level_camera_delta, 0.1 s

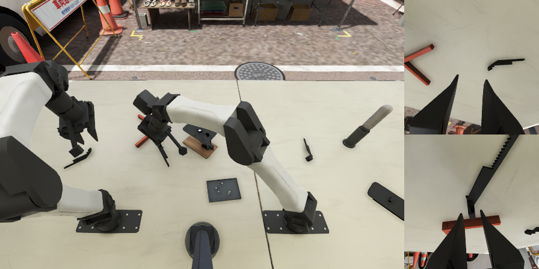R -172 601 434, -42 87 24, -50 0 -87, 27. L -369 477 353, -8 97 24, -95 0 -30, 40. Camera 639, 0 78 62, 100 0 0

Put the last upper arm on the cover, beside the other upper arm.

R498510503500500500501 L500500500500500500500
